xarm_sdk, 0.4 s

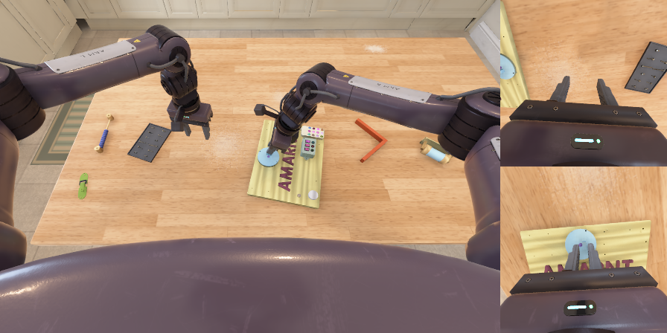R 517 -69 68, 5 26 -97, 98 -21 0, 16. L 542 164 111, 0 0 -100, 21 98 0, 52. Base. Head 0 62. Camera 121 0 688, 47 0 -89, 0 -100 0
right.set_servo_cartesian([516.9, -69.0, 68.1, -180.0, -15.1, 78.1])
right.set_gripper_position(122)
left.set_servo_cartesian([542.4, 164.4, 111.4, 179.9, 0.0, 167.9])
left.set_gripper_position(404)
base.move(0.0, 0.0, 0.0)
head.move(-0.1, 62.0)

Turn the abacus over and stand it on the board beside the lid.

right.set_servo_cartesian([517.2, -69.5, 70.0, -179.9, -15.1, 78.1])
left.set_servo_cartesian([542.7, 165.6, 111.3, 179.9, -0.1, 167.9])
base.move(-0.1, 0.0, 0.0)
head.move(0.0, 61.9)
